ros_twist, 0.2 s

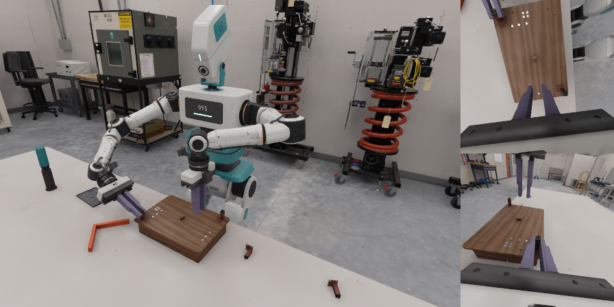R 535 -17 90, 1 90 -43, 100 -1 0, 12. L 460 200 148, 0 -1 -100, -100 3 0, 23. Base. Camera 1057 635 687, -81 -43 -40, -49 87 4

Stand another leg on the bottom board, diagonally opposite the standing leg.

right_twist: {linear: {x: -0.005, y: -0.002, z: 0.005}, angular: {x: 0.00, y: 0.00, z: 0.00}}
right_gripper: {position: 0.000}
left_twist: {linear: {x: 0.000, y: 0.000, z: 0.000}, angular: {x: 0.00, y: 0.00, z: 0.00}}
left_gripper: {position: 0.023}
cmd_vel: {linear: {x: 0.000, y: 0.000}, angular: {z: 0.00}}
